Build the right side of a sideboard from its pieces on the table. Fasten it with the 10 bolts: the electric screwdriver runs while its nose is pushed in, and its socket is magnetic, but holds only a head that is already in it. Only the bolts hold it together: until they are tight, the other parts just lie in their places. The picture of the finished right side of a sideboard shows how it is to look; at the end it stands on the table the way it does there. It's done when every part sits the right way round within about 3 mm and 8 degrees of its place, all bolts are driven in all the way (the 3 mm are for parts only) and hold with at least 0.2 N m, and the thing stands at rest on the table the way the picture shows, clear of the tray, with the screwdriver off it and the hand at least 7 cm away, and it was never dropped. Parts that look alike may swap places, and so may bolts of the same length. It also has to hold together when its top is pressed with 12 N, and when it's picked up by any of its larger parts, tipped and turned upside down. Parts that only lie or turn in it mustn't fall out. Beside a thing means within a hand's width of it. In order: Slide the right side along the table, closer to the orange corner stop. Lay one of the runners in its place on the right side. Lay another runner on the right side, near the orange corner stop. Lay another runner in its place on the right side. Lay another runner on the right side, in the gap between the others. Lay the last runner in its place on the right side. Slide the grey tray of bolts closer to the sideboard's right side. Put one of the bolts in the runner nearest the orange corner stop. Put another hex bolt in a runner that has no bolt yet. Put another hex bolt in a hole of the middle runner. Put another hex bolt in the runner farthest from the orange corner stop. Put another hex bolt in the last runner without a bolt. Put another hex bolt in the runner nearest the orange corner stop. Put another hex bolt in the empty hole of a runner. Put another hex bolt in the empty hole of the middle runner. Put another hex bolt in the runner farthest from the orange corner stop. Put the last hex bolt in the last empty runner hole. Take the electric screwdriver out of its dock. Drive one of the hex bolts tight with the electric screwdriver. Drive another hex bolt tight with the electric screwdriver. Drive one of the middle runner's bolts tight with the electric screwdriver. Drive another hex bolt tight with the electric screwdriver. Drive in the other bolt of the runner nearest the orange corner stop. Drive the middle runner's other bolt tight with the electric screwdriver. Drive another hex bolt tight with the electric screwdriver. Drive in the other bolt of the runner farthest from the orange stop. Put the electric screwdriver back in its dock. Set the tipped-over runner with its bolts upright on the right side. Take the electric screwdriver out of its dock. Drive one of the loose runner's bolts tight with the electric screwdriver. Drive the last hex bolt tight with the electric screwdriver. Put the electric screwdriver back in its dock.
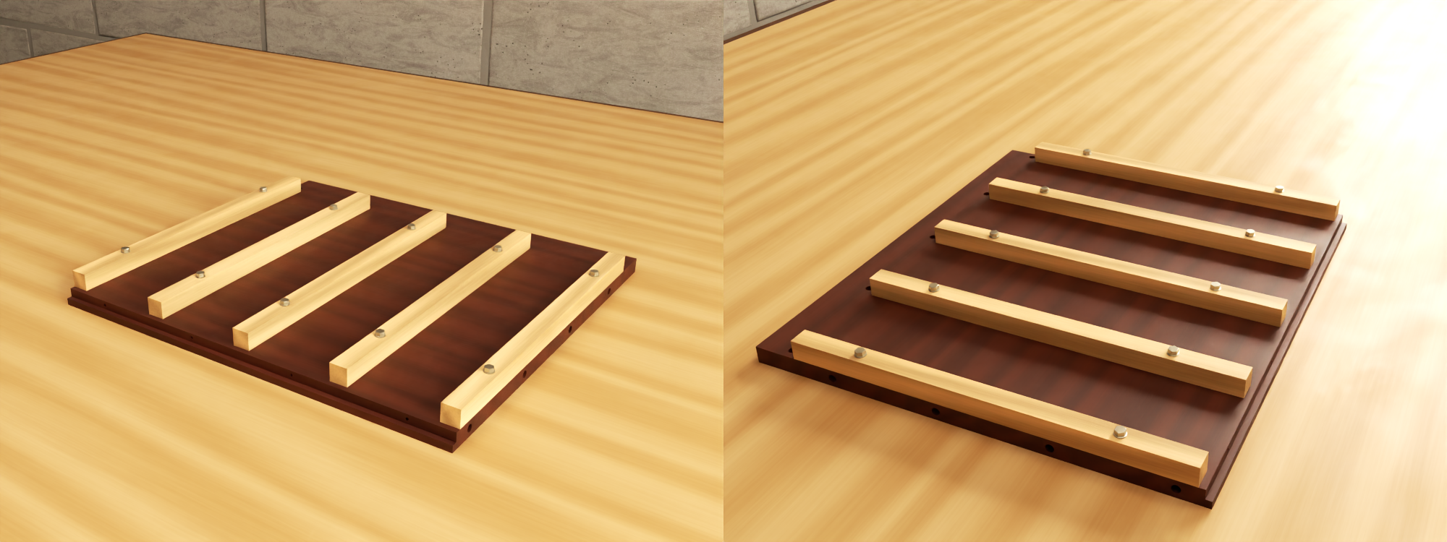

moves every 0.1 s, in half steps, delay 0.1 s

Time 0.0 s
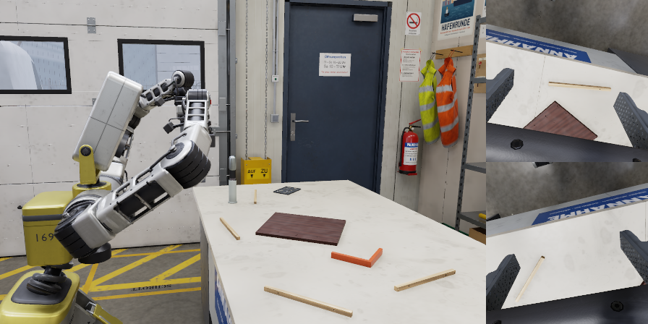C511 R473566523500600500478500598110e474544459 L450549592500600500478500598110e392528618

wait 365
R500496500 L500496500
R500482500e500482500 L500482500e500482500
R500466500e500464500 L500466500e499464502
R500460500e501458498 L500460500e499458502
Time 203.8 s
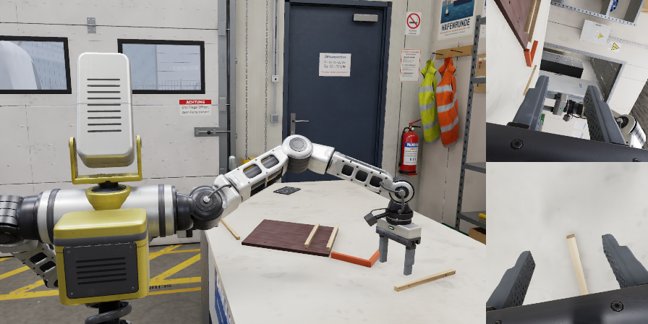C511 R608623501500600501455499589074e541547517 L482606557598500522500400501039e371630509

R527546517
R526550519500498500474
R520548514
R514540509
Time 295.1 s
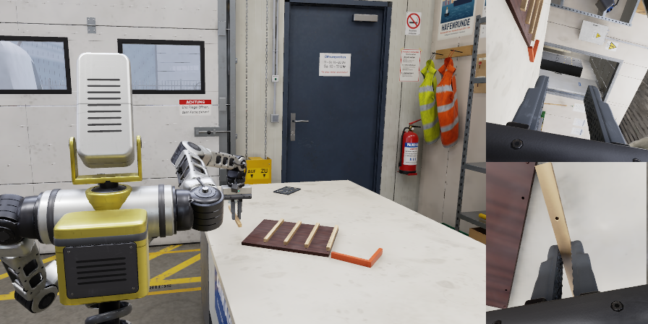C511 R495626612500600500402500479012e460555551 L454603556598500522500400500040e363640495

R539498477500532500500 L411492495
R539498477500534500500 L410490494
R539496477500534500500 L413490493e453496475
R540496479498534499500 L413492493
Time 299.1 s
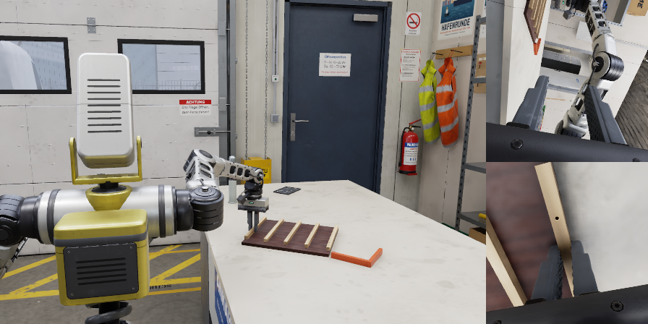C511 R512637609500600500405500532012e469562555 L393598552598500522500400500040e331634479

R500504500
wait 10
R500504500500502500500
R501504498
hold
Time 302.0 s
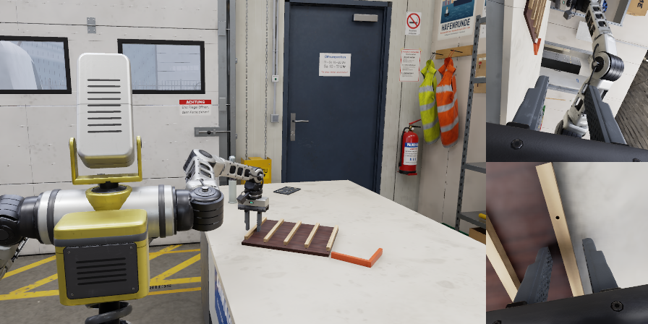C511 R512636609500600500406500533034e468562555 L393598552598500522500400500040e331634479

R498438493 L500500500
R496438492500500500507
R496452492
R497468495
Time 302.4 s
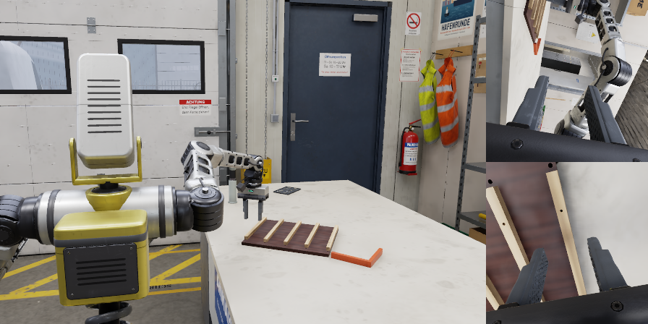C511 R511623608500600501406500533045e467554553 L393598552598500522500400500040e331635479

R500484497
hold
hold
hold
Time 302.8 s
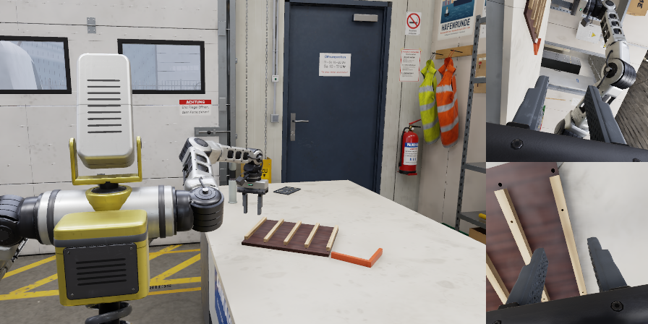C511 R511619607500600500406500533045e466552552 L393598552598500522500400500040e331635479

hold
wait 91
R500498500e504492501 L500498500
R500490500 L500490500e506488499
R500474500e502474501 L500476500e504476501
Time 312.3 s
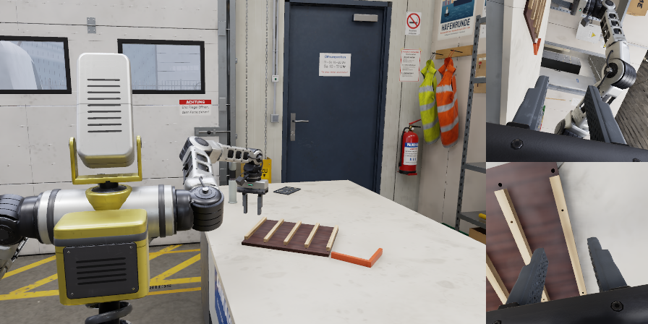C511 R511618607500600500406500533045e466552552 L393597552598500522500400500040e331634479

R500462500e502464501 L500462500e500462500
R500452500e502452501 L500452500e500450500
R500444500e502442501 L500444500e501442498
R500438500e500438503 L500440500e503434497
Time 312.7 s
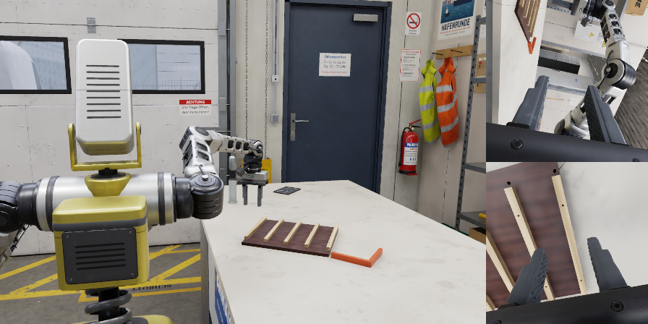C511 R511609607500600500406500533045e466543551 L393588552598500522500400500040e331627479

R500438500e499436504 L500438500e504430495
R500442500e498438506 L500442500e509430492
R500450500e495444509 L500450500e513434490
R500460500e494454511 L500458500e517440488
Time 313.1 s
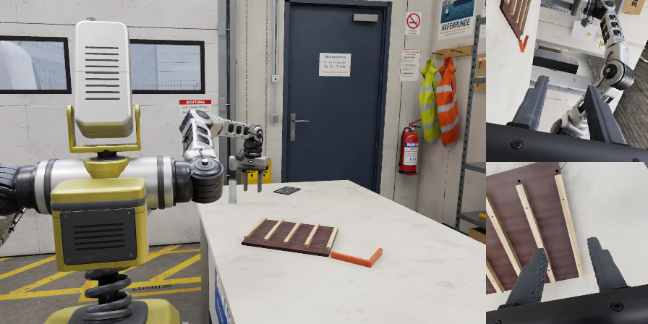C511 R511595607500600500406500533045e467530551 L393575552598500522500400500040e329615480

R500474500e494466511 L500472500e517452488
R500488500e495482509 L500488500e514470489
hold
hold
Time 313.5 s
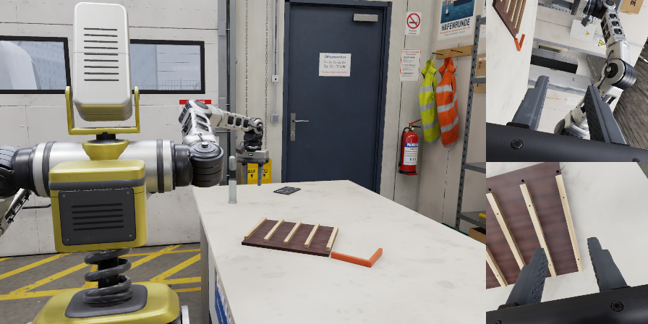C511 R511590607500600500406500533045e466523551 L393569552598500522500400500040e331607479

hold
hold
hold
hold
hold
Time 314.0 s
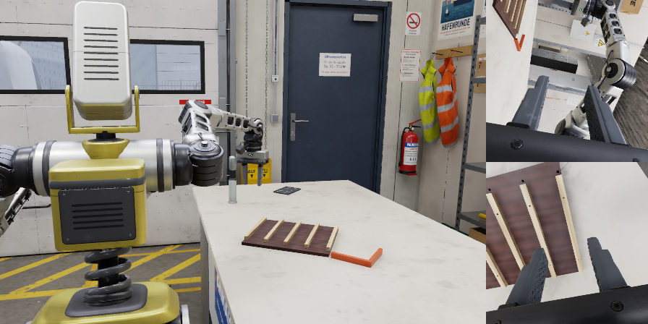C511 R511591607500600500406500533045e466523552 L393570552598500522500400500040e331606479

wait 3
R501500498500502500500
R505502497500506500500
R511504496502510501500
R519506492500518503500
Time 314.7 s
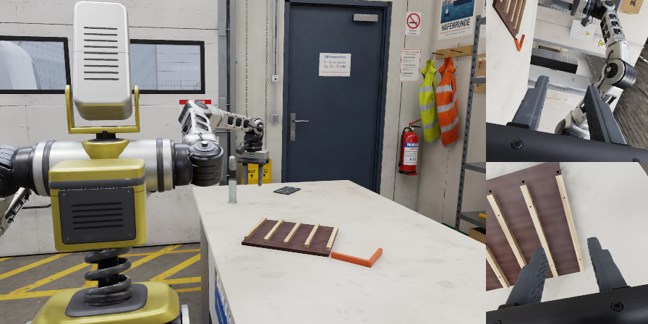C511 R512591606500600500407500536045e466523552 L393570552598500522500400500040e331606479

R527508486502524504505
R532510482503530503500
R537510483505534504500
R539512480505536504500
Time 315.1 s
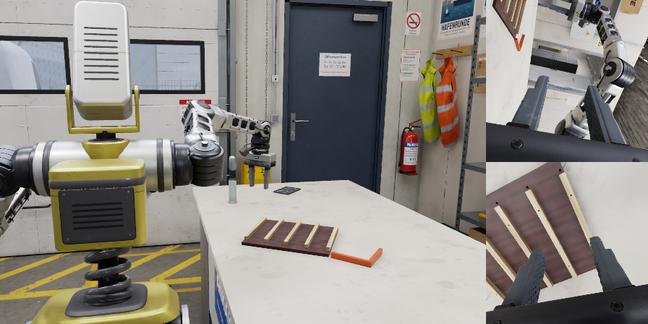C511 R518593603497600503416496554050e468524552 L393570552598500522500400500040e331606479

R539512480502538504506e520496504 L502500501
R538512482502536504500
R538514482505536504500
R536512481503536503500
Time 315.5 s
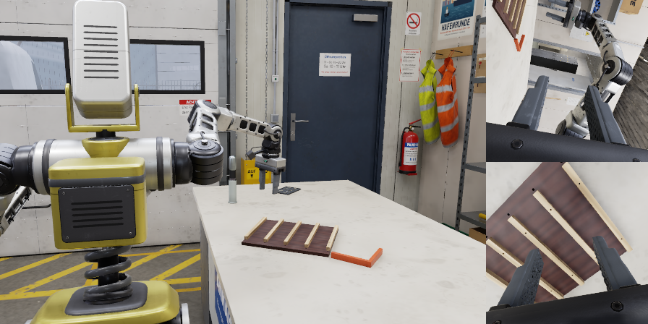C511 R527596599495600506434492575056e473523553 L393570552598500522500400500040e332606478

R536510481502536504505
R538510482503536505500
R538510482505536504500e526500500
R535510482503536503500
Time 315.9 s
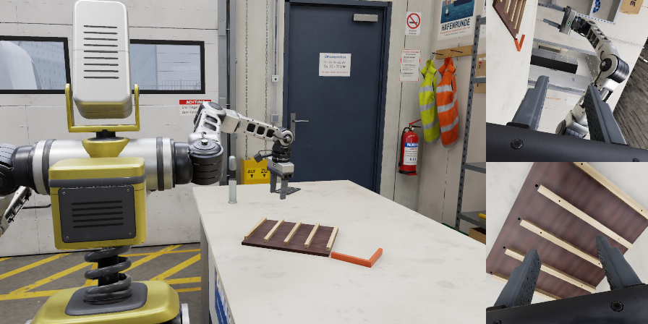C511 R535598595494599510458488590061e477524554 L393570552598500522500400500040e332606478

R535510482502536504506
R538510482502536504500
R539512480503536505500
R538512482503534505500e531500500
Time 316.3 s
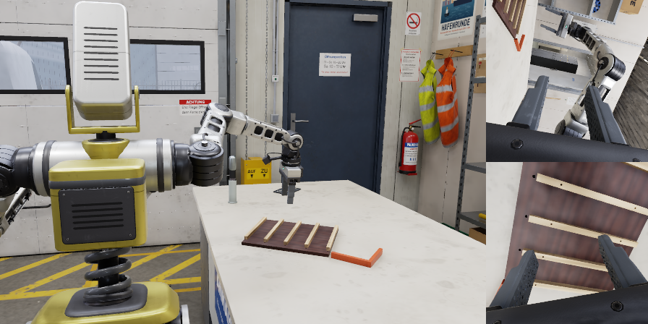C511 R543600591495599514486486598067e483525554 L393569552598500522500400500040e331606479

R539512483502534504505
R539510483502536504500
R538510482503536505500
R538510482503536505500
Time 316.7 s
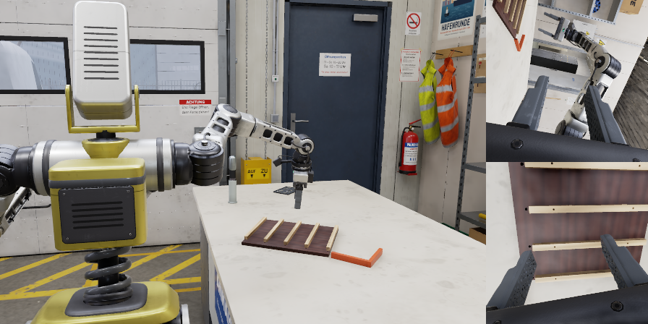C511 R552603587495598517513484598072e489527554 L393570552598500522500400500040e331606479

R539512480502536504506
R538512482502536504500
R537512483505536504500e528502494
R538512482505536504500
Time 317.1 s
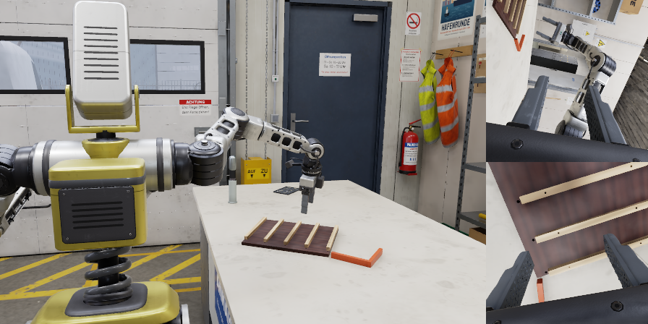C511 R560606582497598520541483590078e495529554 L393570552598500522500400500040e332606479

R536510481503536505505
R538510482503536505500
R539510480503536505500
R539512480503534505500
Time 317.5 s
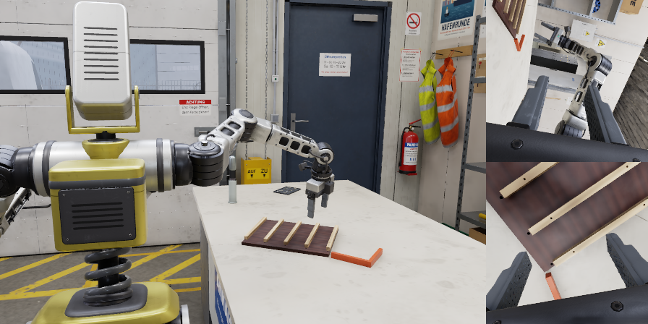C511 R569608578499597524565482574083e502530552 L393569552598500522500400500040e331606479

R538512482503534505506
R538512482503536505500
R539510483505536504500e528506491
R538510482505536504500
